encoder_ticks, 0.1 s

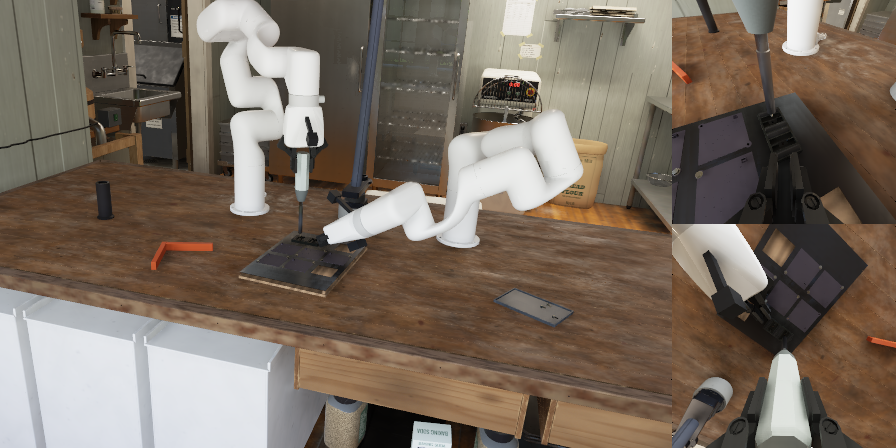R joints 54 -27 -5 141 -2 66 17, 284 -83 236, -1 1 -100, 54 -84 -1, 34. L joints 129 -69 -112 145 -22 24 -88, 310 2 46, -41 -73 -55, -87 49 0, 12. Camera 1652 373 604, -91 -24 -35, -27 96 5
2659,1738,1986,3657,2022,2795,2242,34,3516,1258,773,3695,1798,2320,1045,12

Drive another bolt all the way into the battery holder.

2659,1736,1986,3657,2022,2796,2242,0,3516,1260,774,3696,1798,2320,1046,12
